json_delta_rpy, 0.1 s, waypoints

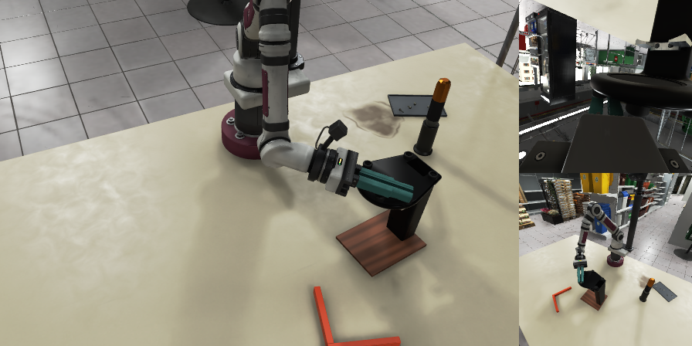R 477 72 216, 64 74 -17, -76 65 0, 6. Camera 937 -445 871, -65 32 -69, 42 91 2

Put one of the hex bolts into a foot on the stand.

{"arm": {"position": {"x": 0.0, "y": 0.0, "z": 0.1}, "grip": 0.15}}
